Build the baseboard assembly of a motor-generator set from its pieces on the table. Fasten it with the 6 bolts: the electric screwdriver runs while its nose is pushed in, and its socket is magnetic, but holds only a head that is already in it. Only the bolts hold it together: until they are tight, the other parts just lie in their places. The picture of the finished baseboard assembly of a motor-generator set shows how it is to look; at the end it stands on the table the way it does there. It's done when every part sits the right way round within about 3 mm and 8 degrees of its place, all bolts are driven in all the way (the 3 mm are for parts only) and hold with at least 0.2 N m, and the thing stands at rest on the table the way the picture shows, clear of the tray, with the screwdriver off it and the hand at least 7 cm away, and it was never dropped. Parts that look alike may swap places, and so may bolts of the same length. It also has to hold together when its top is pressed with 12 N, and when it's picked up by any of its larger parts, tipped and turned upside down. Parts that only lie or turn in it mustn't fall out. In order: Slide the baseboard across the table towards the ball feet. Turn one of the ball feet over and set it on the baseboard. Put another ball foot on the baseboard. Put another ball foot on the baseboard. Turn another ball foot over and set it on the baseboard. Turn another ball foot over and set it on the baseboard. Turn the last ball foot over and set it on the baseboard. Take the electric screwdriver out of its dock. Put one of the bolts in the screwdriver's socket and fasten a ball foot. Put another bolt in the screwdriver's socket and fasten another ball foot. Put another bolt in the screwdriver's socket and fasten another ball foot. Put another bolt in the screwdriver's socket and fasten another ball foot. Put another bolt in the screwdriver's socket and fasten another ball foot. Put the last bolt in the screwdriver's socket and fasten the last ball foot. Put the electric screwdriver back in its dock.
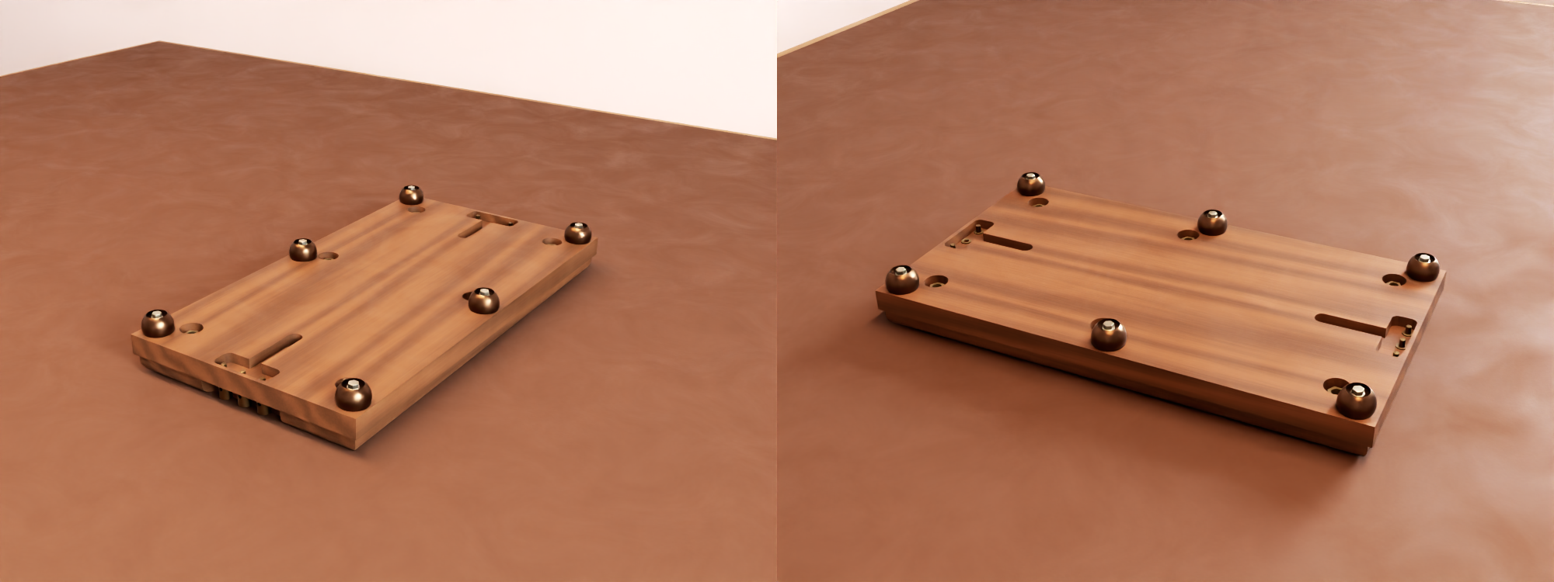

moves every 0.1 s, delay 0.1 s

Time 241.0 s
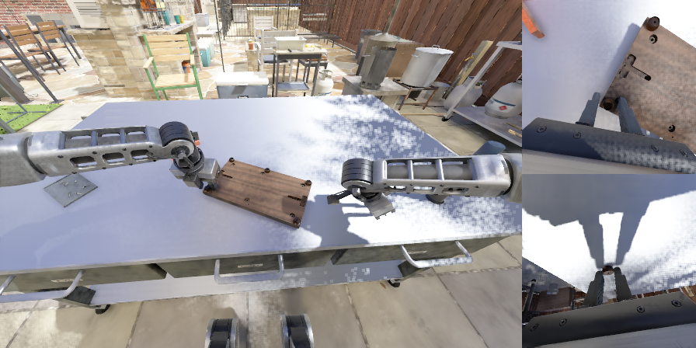C546 R586610322563577511482500598019e609539283 L457605340503597526599500487033e396537287 E498545

hold
R500500500500500500496
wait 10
R500499500
R500494499
R499486499500500501500
R497477501500500502505
R492472503499500506500
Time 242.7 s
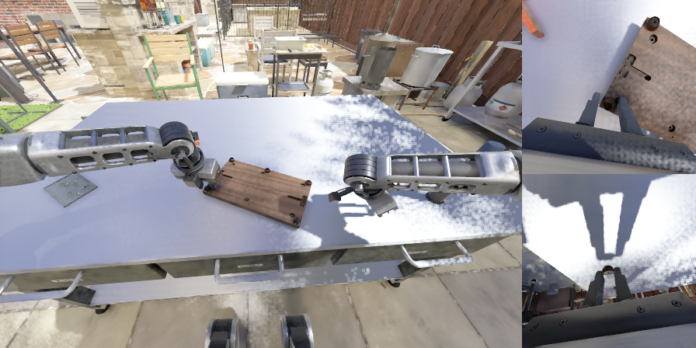C546 R586605322562577512482500598019e610538282 L457605340503597526599500487033e396537287 E498545

R478473504497500516500
R464477506495499526500e505486494 L500499500
R456480508495499531500 L501495500e500498500
R453482509495499532500e502494498 L503489499501499499500
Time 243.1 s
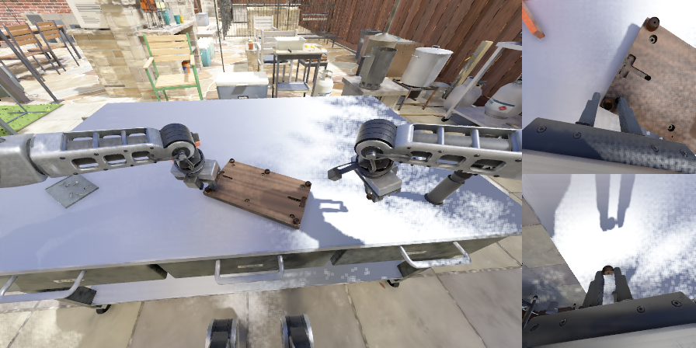C545 R572594325532594507481499598019e612533279 L457605340504597526599500487033e396538288 E498545

R452483509494499533500 L507480499502498495500
R452481510495499533500 L514469501503497489500
R453485509495499533500 L523466499504495482500
R454485509495499533500 L531463499505493475500
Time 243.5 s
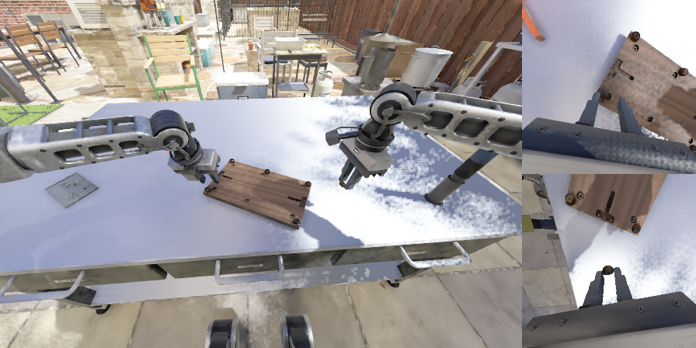C546 R551587329483599499480497598019e612533279 L463593340518594531598484491033e393536285 E498545

R454485508495499533500 L534461499505493472500
R453485508495499533500 L535461498504494471500
R455487508494499533500 L536463497503494470500
R457488508494500533500 L537465496502495469500
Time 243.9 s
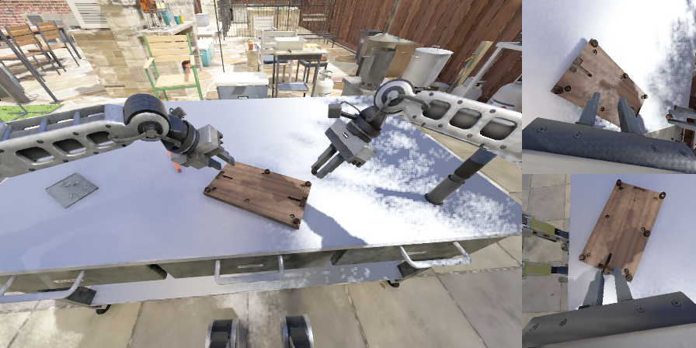C545 R531580332438578491480495598019e610540281 L479576339552576540583444499033e388538280 E498545

R457488509495500533500 L537467496501496470500e497510496
R458487509495499533500e486528509 L535473497500497473500
R460487507495499532500 L532485500500499481500
R464488506495500528500 L527497503500500488500
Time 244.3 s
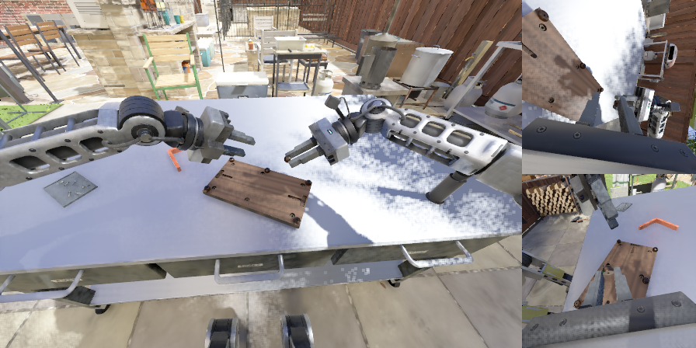C546 R514573336411544486481493598019e606547284 L493564338574553543557418502033e388540280 E498545

R474491504497500521500 L518504504
R484495503498500513500 L510506503
R493498501 L505504501
R498499499500500501500
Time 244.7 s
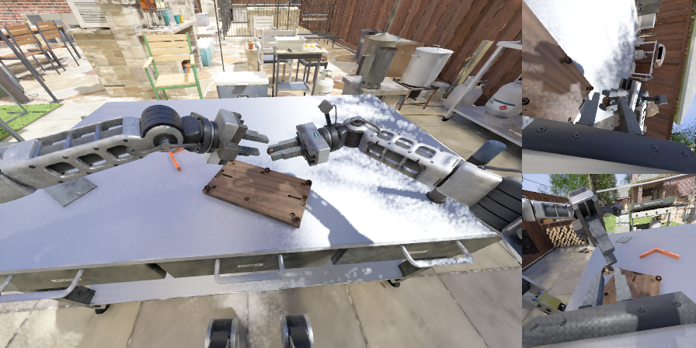C546 R504569338403517485483493598019e598557286 L500565339577547543551414502033e393545284 E498545

hold
hold
R500501500 L500500500500500499500
hold
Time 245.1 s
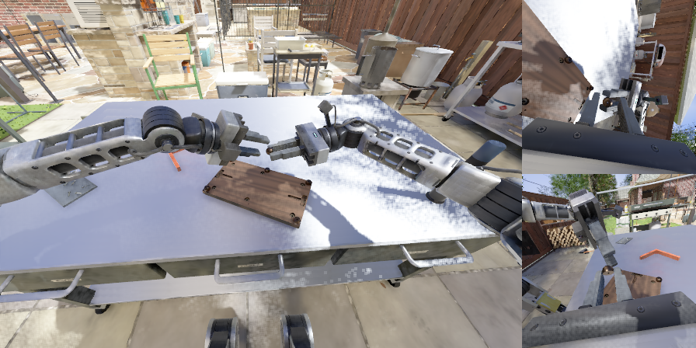C546 R504569337403517485484492598019e599557286 L500565339577547543551414502033e393545283 E498545

hold
R500500500
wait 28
L502501500
L505502500
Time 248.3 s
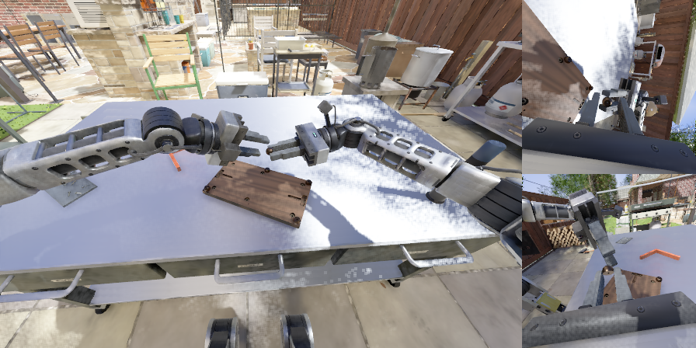C545 R504569337403517485483492598019e599557286 L501565339578546543551414502033e393546284 E498545

L507503500e505499504
L507504501
L506503502
L506504501
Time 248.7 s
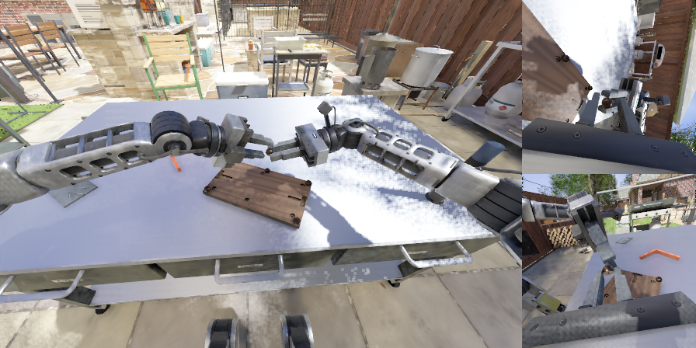C545 R504570338403517485483492598019e598558286 L503567339578546543551414502033e396547285 E498545

hold
hold
L500500500
L500500500500500500496
hold
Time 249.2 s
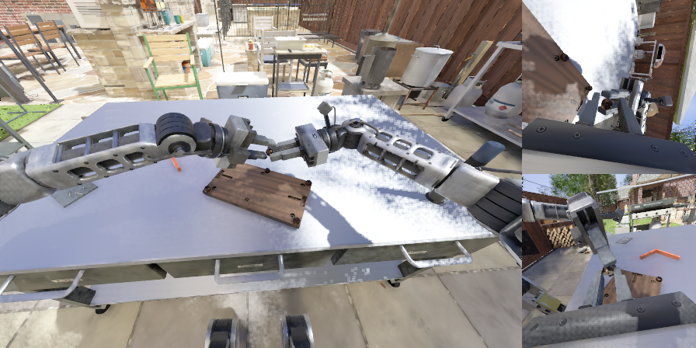C545 R504570337403517485483492598019e598558286 L504568339578546543551414502033e396547286 E498545

L500500500500500500496
hold
L500500500500500500496
hold
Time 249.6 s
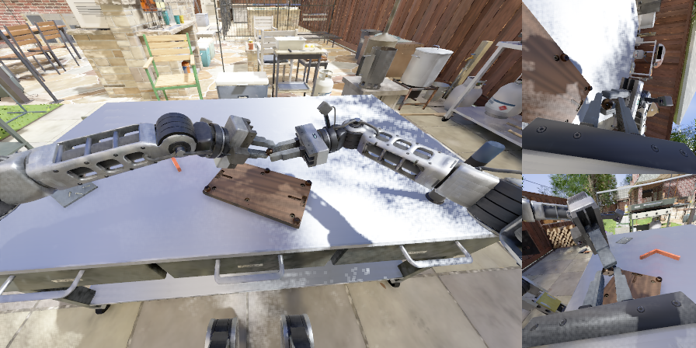C546 R504570337403517485483492598019e598558286 L504568339578546543551414502025e396547286 E498545

L500500500500500500496
hold
L500499500500500500496
hold
L500499500500500500496
hold
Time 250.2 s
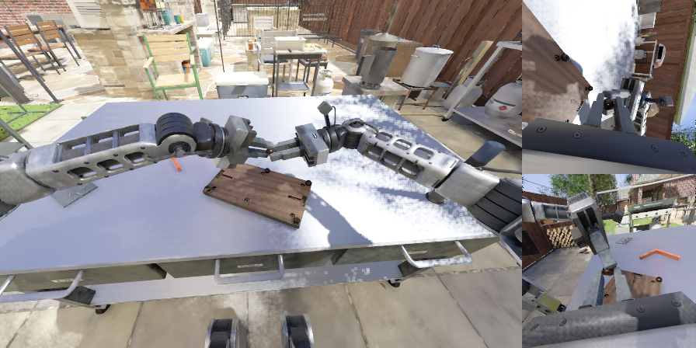C546 R504570337403517485483492598019e598558286 L504568339577547543551414502019e396547286 E498545

hold
L500499500500500500505
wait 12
R500501500500500500514
hold
L500501500
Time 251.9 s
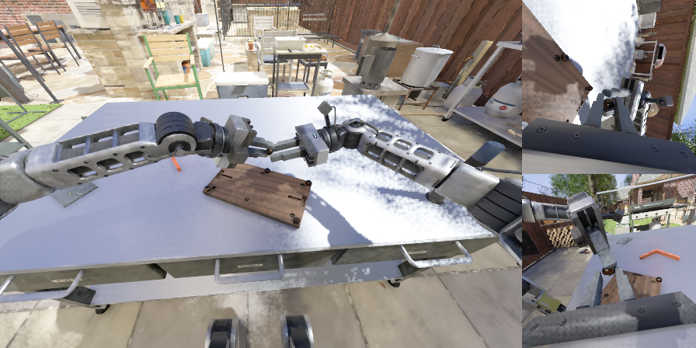C546 R504570337403517485483492598033e598558286 L504567339577547543551414502019e396547286 E498545

hold
hold
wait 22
R502501500 L498499499
R507503501 L494498498500500501500
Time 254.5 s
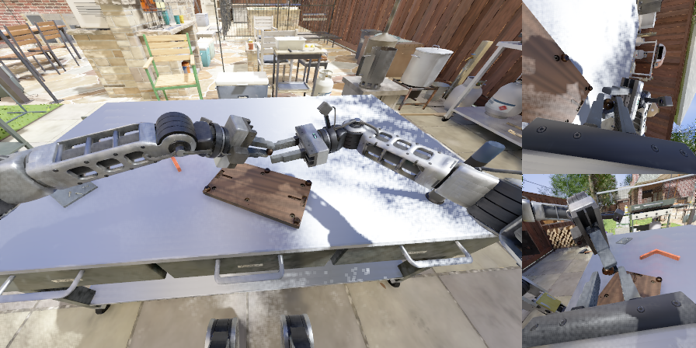C546 R504570337403517485483492598033e599558286 L504568339577547543551414502019e396547286 E498545

R514505502503500499504 L490503496501500507500
R523507503510499497500 L488513493501501518500
R530505502517497495500 L488522490500502526500
R533500500524495493500 L488527488499504530500e514479515
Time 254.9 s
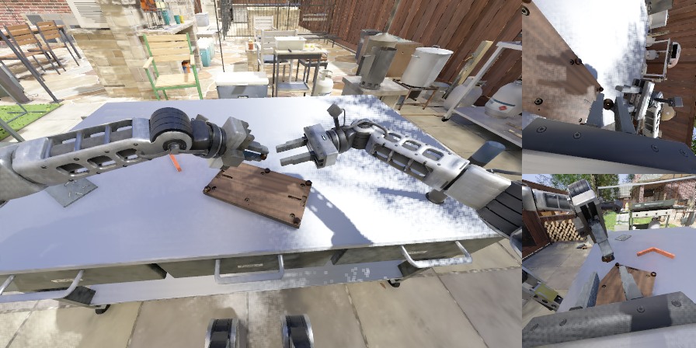C545 R512572338403522486482483597037e601557284 L500571337568560543566425501019e395544286 E498545

R532495498529494491500 L488530486497505531500
R532492498530492490500 L488530486496505531500
R532491499529491490505 L489530487496506531500
R532493499528489490500 L489531487495507530500
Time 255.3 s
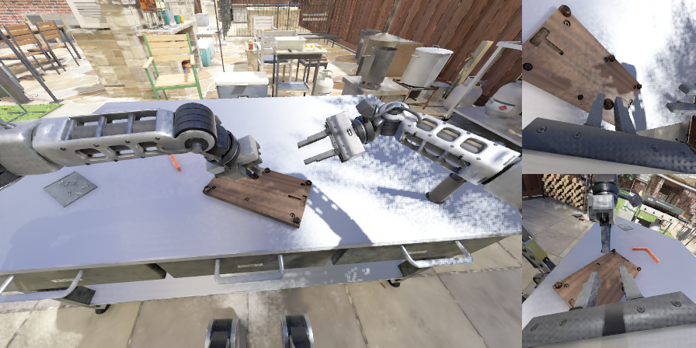C545 R528569338410543490465444575042e610550278 L494586331531588535595468496019e406535295 E498545

R532493497528487490500 L490530487494506527500
R532491496526485489500 L492530489495505520500
R532490495524483489500 L494526493497503513500e517502507
R532490494523481489500e506487495 L496519496498502506500
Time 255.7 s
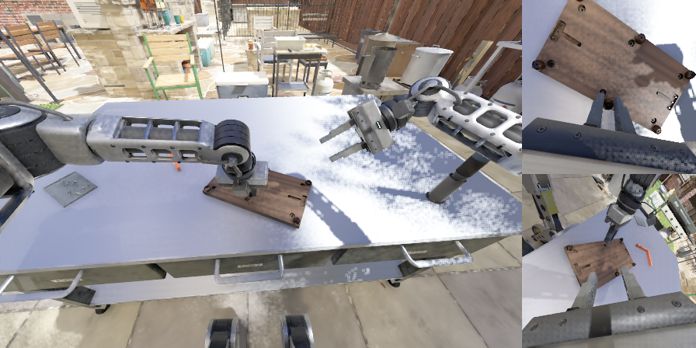C545 R541566336419558492444429543042e613545275 L490597326506596527599497489019e416534299 E498545

R533492494522480488503 L499510499
R533491496521479488500 L500504500500500500500
R533493497520478488500
R534493498519477489500
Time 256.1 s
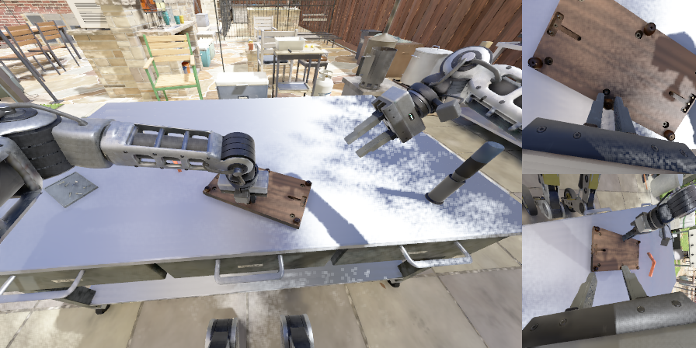C545 R555563334434575491425434498045e616541273 L490602326503597526599501488019e418535300 E498545

R535494497519477488503 L500499499
R536494497519477488500
R536494497518476488500
R537494497517476488500
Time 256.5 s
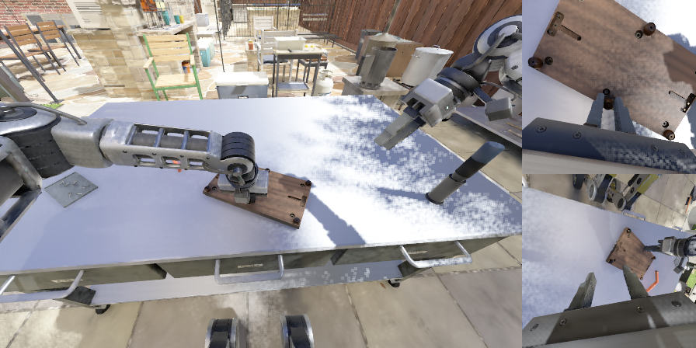C545 R573559332454589495425458449048e618536270 L490602326503597526599500488019e418535300 E498545

R536494498516475487504
R536494499516475487500
R535495500515475487500
R534495500514474486500
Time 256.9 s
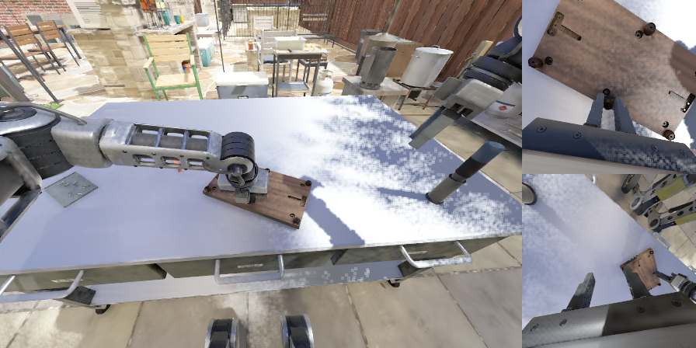C545 R589557332472596504445488417052e621534266 L490602326503597526599500488019e418535300 E498545

R533495499513474485504
R533495498511474485500
R533495498509473485500
R534496497506473483500
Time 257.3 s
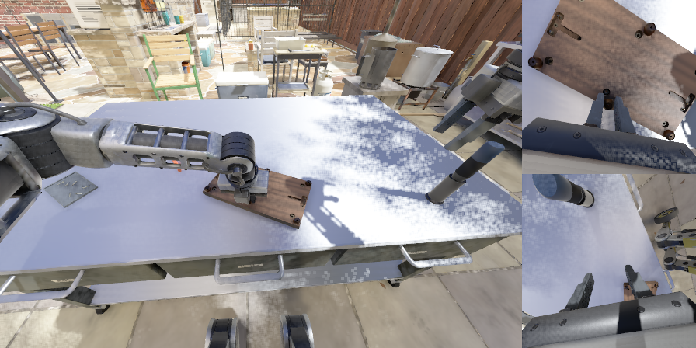C545 R604555331491599513483512402056e623532260 L490602326503597526599500488019e418535300 E498545

R534496497503473482503
R535495497501473482500
R535495497500473482500
R535496497499474482500
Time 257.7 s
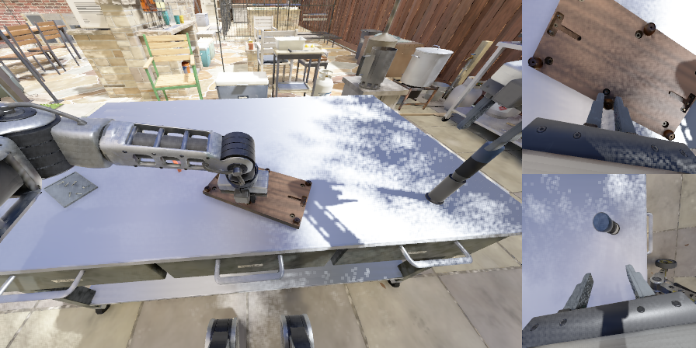C546 R618553329510598516522514403059e624531257 L490602326503597526599500489019e418535300 E498545

R533500498498476483503
R530508501497480486500
R522513503498486490500
R513513503499494495500
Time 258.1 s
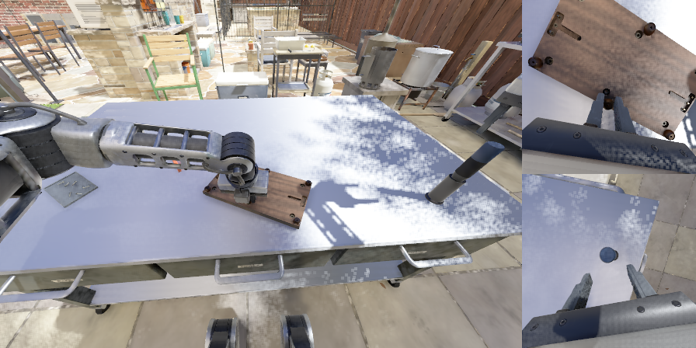C545 R631555329526595519554502416062e625531253 L490602326503597526599500488019e418535300 E498545

R505509502
R501505501
R500501500500500500500
hold
